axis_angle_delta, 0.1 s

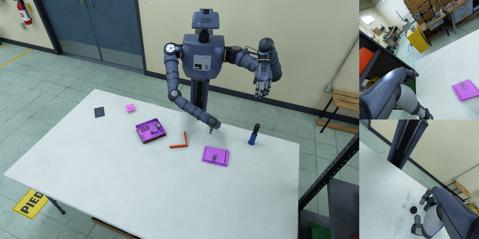R 375 113 777, 0 0 -100, -94 34 0, 17, tips 17 24 107, 17 69 108, 6 44 74, -10 40 66, -21 39 60. L 555 287 1318, 0 0 -100, -100 0 0, 96, tips 15 12 123, 21 -106 124, 4 -106 125, -13 -107 122, -28 -104 102. Base. Camera 1526 -25 2042, -70 -7 -71, -10 100 0

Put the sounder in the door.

right position: -0.1 -0.2 -1.1; rotation: -0.01 0.01 -1.00 1.0; gripper: 1.7; thumb: 0.0 0.0 0.0; index: 0.0 0.0 0.0; middle: 0.0 0.0 0.0; ring: 0.0 0.0 0.0; little: 0.1 0.0 0.0
left position: 0.0 0.0 0.0
base: 0.0 0.0 0.0
